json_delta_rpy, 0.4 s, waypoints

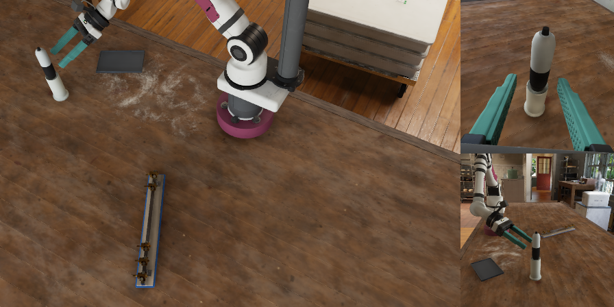R 169 -518 906, 78 -41 -47, -47 -88 0, 52. Camera 763 382 1848, -48 -27 -84, -49 87 -1

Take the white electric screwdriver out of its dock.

{"arm": {"position": {"x": 47.4, "y": -30.3, "z": -32.4}}}
